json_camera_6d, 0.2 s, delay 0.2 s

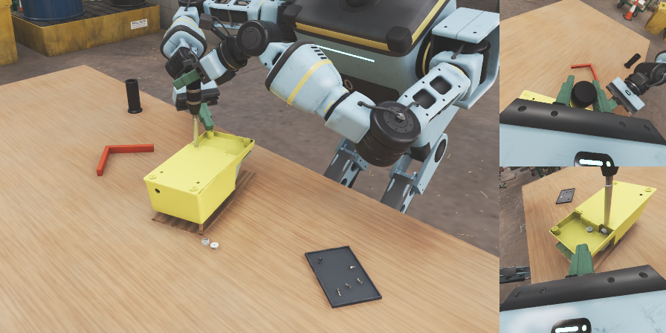R -103 -105 1223, 37 82 -44, -90 21 -39, 0. L -145 -190 1074, -79 30 53, 34 -49 80, 32. Base. Camera 656, 0 -86 -51
{"right": {"position": [-0.103, -0.105, 1.223], "rotation": [0.225, -0.536, -0.813, -0.899, 0.207, -0.385], "gripper": 0.000}, "left": {"position": [-0.145, -0.190, 1.074], "rotation": [-0.502, -0.815, -0.288, 0.345, -0.494, 0.798], "gripper": 0.032}, "base": [0.000, 0.000, 0.000]}

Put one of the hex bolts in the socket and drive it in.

{"right": {"position": [-0.103, -0.093, 1.231], "rotation": [0.227, -0.508, -0.831, -0.898, 0.221, -0.381], "gripper": 0.000}, "left": {"position": [-0.146, -0.186, 1.076], "rotation": [-0.514, -0.814, -0.271, 0.343, -0.485, 0.805], "gripper": 0.001}, "base": [0.000, 0.000, 0.000]}
